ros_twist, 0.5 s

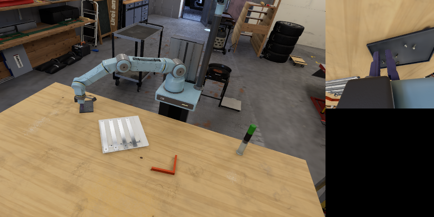R 472 -556 789, 0 0 -100, -84 -54 0, 12. Base. Camera 1408 273 1691, -79 -20 -58, -32 94 12

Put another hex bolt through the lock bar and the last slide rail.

twist: {linear: {x: -0.038, y: 0.062, z: -0.002}, angular: {x: -0.20, y: -0.17, z: 0.48}}
gripper: {position: 0.012}
cmd_vel: {linear: {x: 0.000, y: 0.000}, angular: {z: 0.000}}
